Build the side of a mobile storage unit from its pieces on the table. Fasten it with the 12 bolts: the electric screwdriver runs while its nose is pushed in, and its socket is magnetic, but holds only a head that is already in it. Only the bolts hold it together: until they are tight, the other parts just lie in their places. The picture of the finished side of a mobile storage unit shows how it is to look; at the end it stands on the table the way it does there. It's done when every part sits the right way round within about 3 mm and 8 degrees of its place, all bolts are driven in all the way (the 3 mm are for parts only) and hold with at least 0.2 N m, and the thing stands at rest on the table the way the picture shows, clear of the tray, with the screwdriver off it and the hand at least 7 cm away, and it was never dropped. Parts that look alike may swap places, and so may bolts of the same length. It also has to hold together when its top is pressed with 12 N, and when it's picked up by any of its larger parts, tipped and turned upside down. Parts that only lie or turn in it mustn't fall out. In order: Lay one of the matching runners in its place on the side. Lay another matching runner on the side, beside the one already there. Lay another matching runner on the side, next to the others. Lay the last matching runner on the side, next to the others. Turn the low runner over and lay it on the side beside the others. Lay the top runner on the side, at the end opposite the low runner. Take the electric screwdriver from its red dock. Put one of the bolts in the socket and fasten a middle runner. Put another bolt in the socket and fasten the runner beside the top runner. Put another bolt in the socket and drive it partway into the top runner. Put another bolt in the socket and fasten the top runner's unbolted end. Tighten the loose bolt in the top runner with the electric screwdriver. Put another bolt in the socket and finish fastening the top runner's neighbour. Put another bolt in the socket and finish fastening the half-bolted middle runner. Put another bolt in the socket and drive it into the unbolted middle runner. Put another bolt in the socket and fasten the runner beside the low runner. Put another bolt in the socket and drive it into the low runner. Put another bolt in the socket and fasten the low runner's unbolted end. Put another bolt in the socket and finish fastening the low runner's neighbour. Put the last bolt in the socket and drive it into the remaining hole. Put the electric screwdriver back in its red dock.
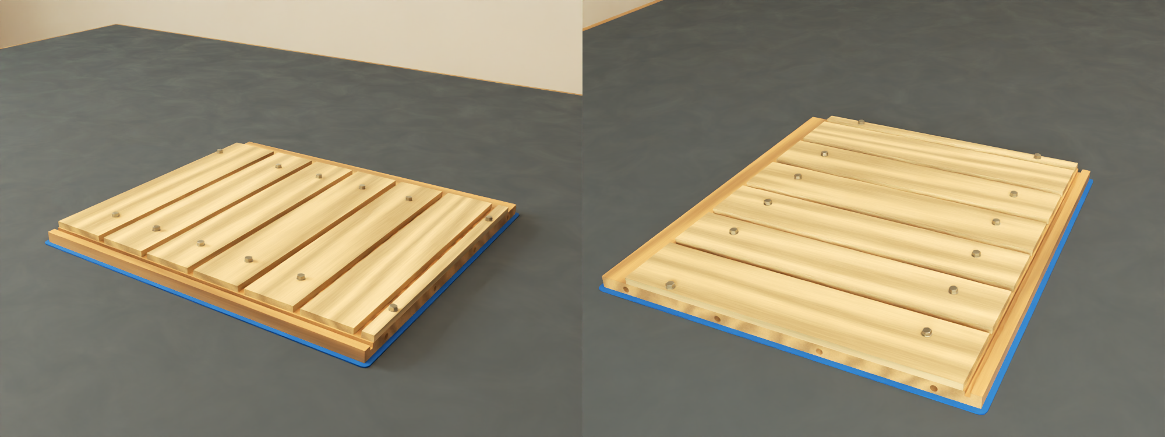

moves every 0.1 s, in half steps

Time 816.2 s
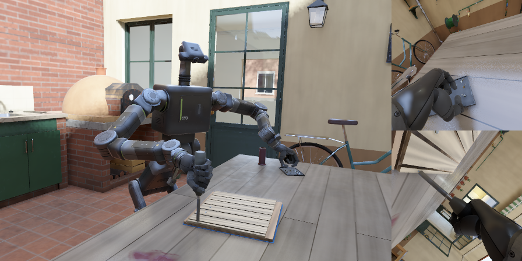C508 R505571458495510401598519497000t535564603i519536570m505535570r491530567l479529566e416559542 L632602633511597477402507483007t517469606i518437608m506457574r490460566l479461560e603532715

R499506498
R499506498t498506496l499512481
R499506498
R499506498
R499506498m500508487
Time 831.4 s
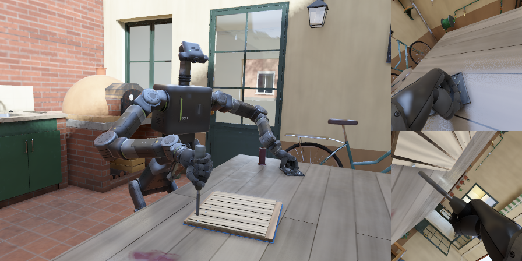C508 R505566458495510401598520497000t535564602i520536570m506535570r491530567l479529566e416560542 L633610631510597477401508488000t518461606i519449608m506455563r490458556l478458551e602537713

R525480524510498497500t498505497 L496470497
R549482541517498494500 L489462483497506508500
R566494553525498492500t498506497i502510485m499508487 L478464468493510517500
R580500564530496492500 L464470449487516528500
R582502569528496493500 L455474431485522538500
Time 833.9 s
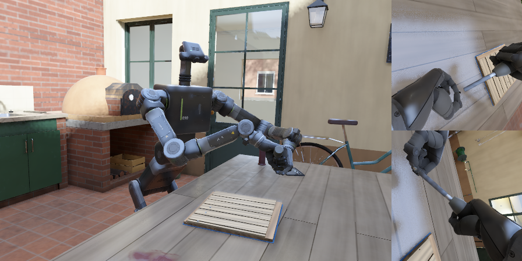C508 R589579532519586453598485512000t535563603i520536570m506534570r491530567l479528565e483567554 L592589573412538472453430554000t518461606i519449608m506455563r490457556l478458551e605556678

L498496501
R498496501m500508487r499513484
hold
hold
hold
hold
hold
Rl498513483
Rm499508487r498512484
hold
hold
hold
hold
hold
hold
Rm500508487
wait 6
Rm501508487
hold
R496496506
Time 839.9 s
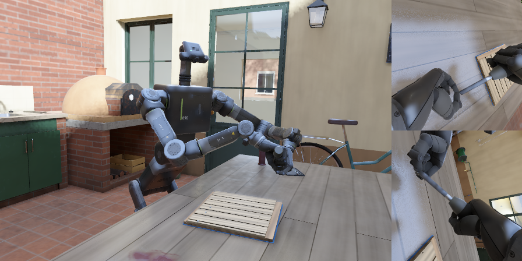C508 R589581535519586453598485512000t535563603i520536570m506535570r491530567l479529565e484568555 L592589574412538472453430554000t517461606i519449608m506455563r490457556l478458551e605556678

R495492494
R494488487l498512483
R495486485m499508487
R495488489
hold
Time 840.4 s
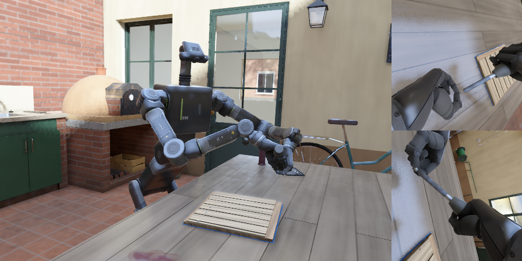C508 R589579533519586453598485512000t535563603i520536570m505535570r491530567l479529565e483567554 L592589573412538472453431554000t517461606i519449608m506455563r490457556l478458551e605556678

Ri501510485
hold
hold
Rr498512485
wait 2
Rt499503498m500508487
Rt498504498
hold
Rr499512484
Rt499503498m501508487
Rt499502499
hold
Lt503488493
hold
Rt499503498i502510485
Rt499504498 Lt502488493
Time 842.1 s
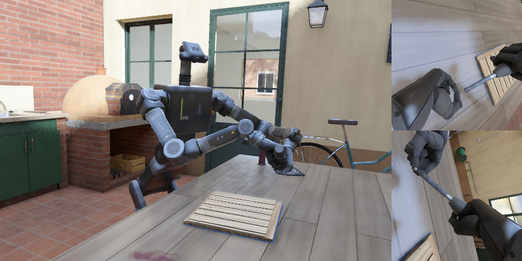C508 R589579533519586453598485512000t535563603i520536570m506535570r491530567l479529565e483567554 L592589573412538472453430554000t518461606i519449608m506455563r490457556l478458551e605556678

Rt499503499
Rt499502499
Rm500508488l498512482
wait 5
R499498507
R500504513m499508487
R500504513
R499500507
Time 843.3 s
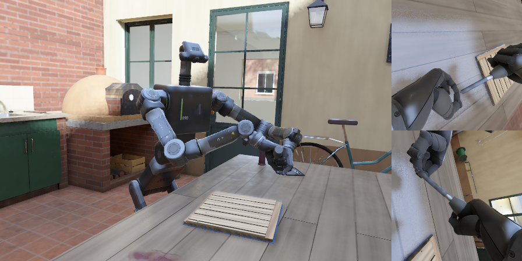C508 R589580534519586453598485512000t535563603i520536570m505535570r491530567l479529565e483568555 L592589573412538472453430554000t518461606i519449608m506455563r490457556l478458551e605556678

hold
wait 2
Rr499512483
R498500505m500508487
R500504509
R501506511
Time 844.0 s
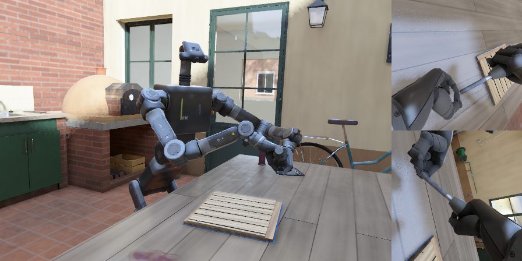C508 R589581535519586453598485512000t535563603i520536570m505535570r491530567l479529565e483568555 L592589574412539472452430554000t518461606i519449608m506455563r490457556l478458551e605556678

R499504512
R499504512
hold
R500502509m501508487
R498502510
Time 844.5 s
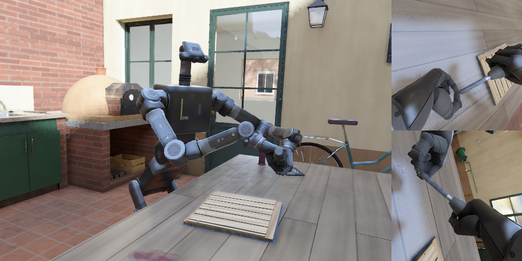C508 R590582536519587454598485512000t535563603i520536570m506535570r491530567l479529565e484569556 L592590574412539472453430554000t517461606i519449608m506455563r490457556l478458551e605556678

R498502510r498512483l499512482
R499502512
hold
R501502511
R498502510
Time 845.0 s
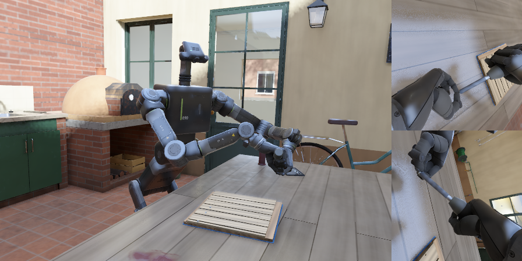C508 R590583536519587454598485512000t535563603i520536570m506535570r491530567l479529565e484569556 L592590574412539472452430553000t517461606i519449608m506455563r490457556l478458551e605556678

R499502512l498512482
R499502512
R499502512m500508488
R499502512
R498500510r499512484
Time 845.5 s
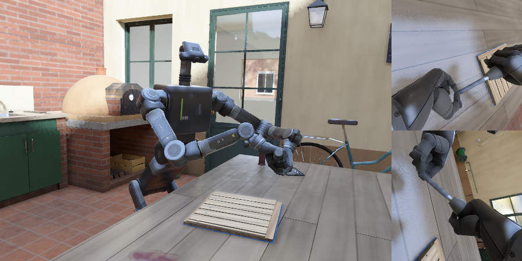C508 R590583537519587454598485512000t535563603i520536570m506535570r491530567l479529565e483569556 L592590574412539472453430553000t517461606i519449608m506455563r490457556l478458551e605556678

R497494504
R498488496
R497486495i501510485
R496486495
hold
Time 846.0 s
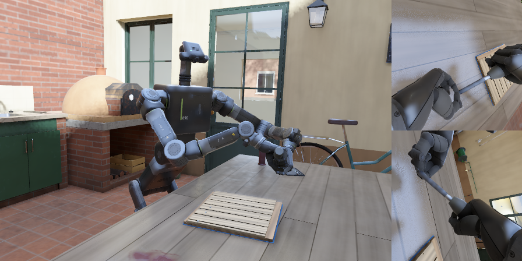C508 R590582535519587454598485512000t535563603i520536570m506535570r491530567l479529565e484568555 L592589574412538472453430554000t518461606i519449608m506455563r490457556l478458551e605556678

hold
R498494501t499503498
hold
Rt498504498
hold
Rt498504498
Rt498505497
Rm499508487
Rl499512482
Rt498505497
hold
Rt498506497 Lt502491495i502510494
Rm500508487r499512484 Lt501496498i501504498
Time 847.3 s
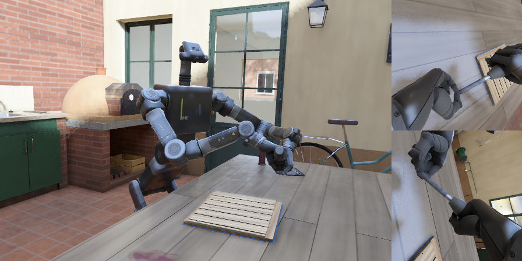C508 R590581535519586453598485512000t535564603i519536570m505535570r491530567l479529565e484568555 L592589573412538472453430554000t518461606i519449608m506455563r490457556l478458551e605556678

R496494497i502510485 Lt500501500i500499500
R495492494t498506496 Lt500501500
R493488490 Lt500502500i500498500
R492486488t499503498l498512483 Lt500503500i500497500
R492482484t500501499 L497498504t500506500i499492500m500501503r500502502l500501502
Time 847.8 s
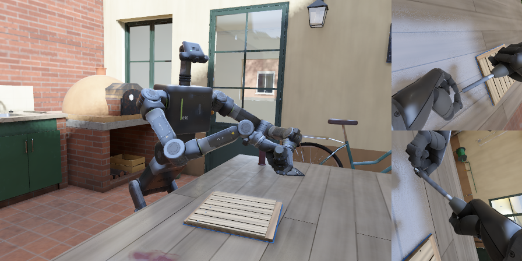C508 R589580533519586453598485512000t535564603i520536570m505535570r491530567l479529565e483567554 L592589573412538472453430554000t518464606i519446608m506455563r490457556l478458551e605556678

R486480467496502502500m501508487 L505508524503494496500i499492500m500501506r500503504l500501503
R476478447490502503500 L516516548507486492500t500502500r500502506l501502506
R468480429482502504500 L530514570517474485500m500500506l500501504
R462482421477502507500 L538506579524462477500m500500506r500500503l500500503
R456484415473504509500 L543502588527456473500r500500502l500500502
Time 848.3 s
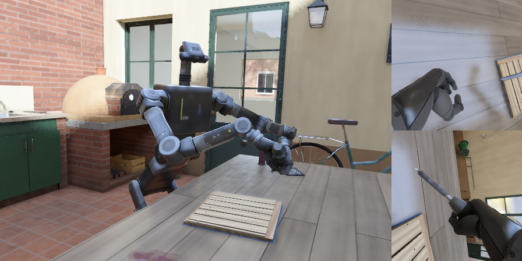C508 R582575516514579440599491512000t536563603i520536570m506535570r491530567l479529565e479564548 L600593588426554460434432532004t518467606i518439608m506456572r490460563l478460557e606550692

R454486415472504507500 L543502588527456473500r500500502
R455486417472504507500 L544504585530456474500m500500501r500500502
R457482416472504507500m500508488 L546504582530454474500r500500502l500500501
R456482415472504507500 L547508584530454474500r500500502
R454486414472504507500 L547510588530454474500
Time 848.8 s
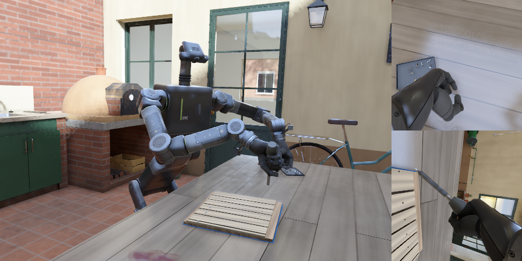C508 R572572495508564423599500510000t536563603i520536570m506535570r491530567l479529565e471560541 L612595608456577453417446489004t518467606i518439608m506456574r490460565l478460558e605537707

R454486414472504507500 L545510587530454474500l501501501
R455484413473504509500 L544510585529454473500
R458482414473504509500 L545510583531454472500
R459484415472502507500m499508487 L545508578530454474500
R456486415472502507500 L547512579530452474500
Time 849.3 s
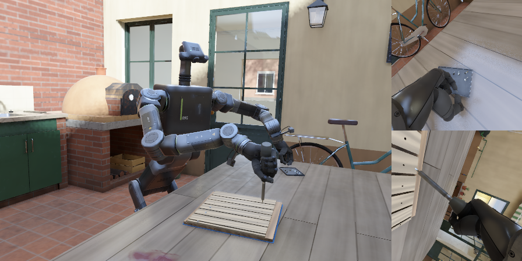C508 R560568471501542409599509506000t536563603i520536570m506535570r491530567l479529565e464557537 L626598631495594465421475444004t518467606i518439608m506456574r490460566l479461559e604534711

R456484415472504507500 L546516582532452474500
R454480415472504507500 L546518580532454474500
R455482417472504507500 L545516574530456474500e504522480
R458488423472504507500 L531510550521470483500
R468498433477502507500 L511502519
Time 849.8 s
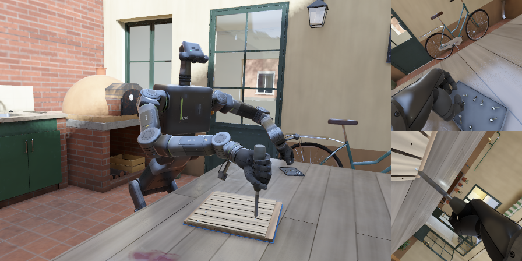C508 R549564447495515401598518498000t536563603i520536570m505535570r491530567l479529565e461554534 L640602651524597493446507416004t518467606i518439608m506456574r490460566l479461559e605538707

R478510455484502503500l499512482
R490518478494500501500
R496516497m500508488
R498504501
hold
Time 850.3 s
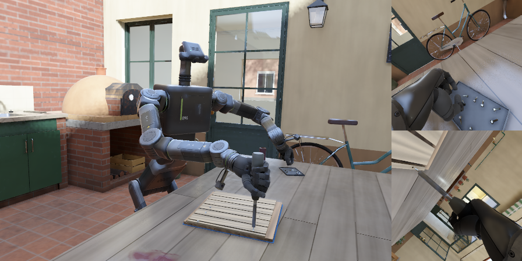C508 R547567442495509401598519497000t536563603i520536570m505535570r491530567l479529565e462555535 L640603651524597493447507416004t518467606i518439608m506456574r490460566l479461559e605538707

hold
hold
Rl498512483
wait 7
Rm501508487
hold
hold
R497500499
R496504497
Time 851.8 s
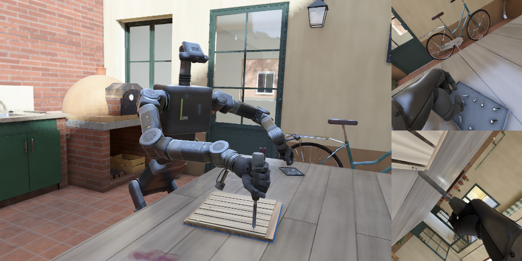C508 R547567442495510401598519497000t536563603i520536570m506535570r491530567l479529565e462555535 L640603651524597493447507416004t518467606i518439608m506456574r490460566l479461559e605538707

R496508497
R496508497i501510485m500508488
R497508499502500499500
R498504501
R496504502
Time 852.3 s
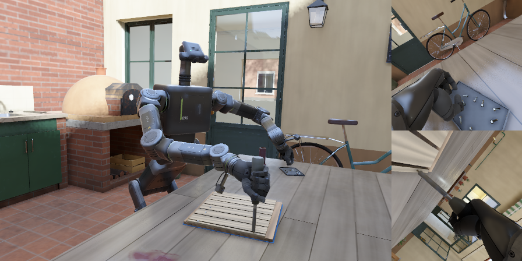C508 R547570441495510401598519497000t536563603i520536570m506535570r491530567l479529565e463556536 L640603651524597493447507416004t518467606i518439608m506456574r490460566l479461559e605538707

R496504502t498503499
R496504502m499508488
R498496501t498504498
Rt499503498
hold
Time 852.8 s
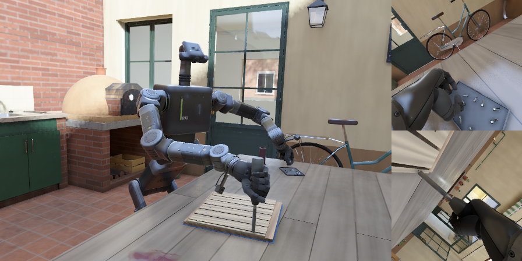C508 R547571441495510401598519497000t535564603i520536570m505535570r491530567l479529565e463556536 L640603651524597493447507416004t518467606i518439608m506456574r490460566l479461559e605538707

Rt499502499
Rr498512484
Rt499503498
hold
Rm500508487
Rt498504498
hold
hold
Rt499503498r499512484
Rt499502499
Ri502510485m501508487
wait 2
Rt499502499
